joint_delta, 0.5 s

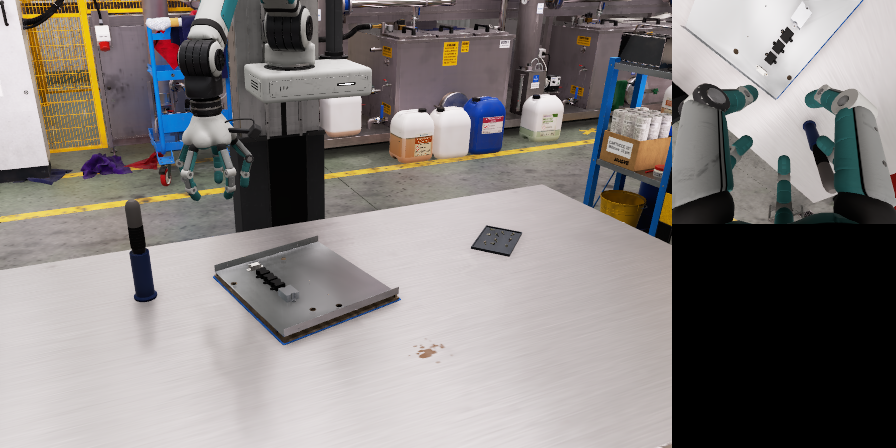R joints 34 42 89 2 49 56, 557 -327 234, 1 2 -100, -2 -100 -2, 94, tips 0 -60 147, 49 -16 147, 31 43 147, -30 42 147, -48 -16 147. Torso joints 780. Base. Camera 1704 -528 650, -85 35 -40, 38 93 0

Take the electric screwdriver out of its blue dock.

R578553338489609523469t500519500i485505500m490487500r509487500l514505500 B500500500
